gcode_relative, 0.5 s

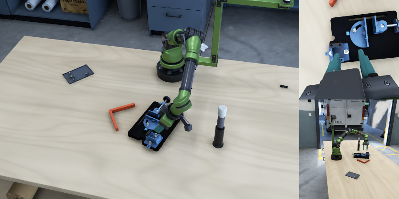R 474 52 101, -16 -46 -87, -97 23 5, 45. Camera 1487 334 1287, -68 -22 -70, -26 97 -5

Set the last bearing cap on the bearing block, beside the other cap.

G91 G1 X-95.0 Y60.5 Z-8.1 A8.2 B5.9 C14.5 S45.4
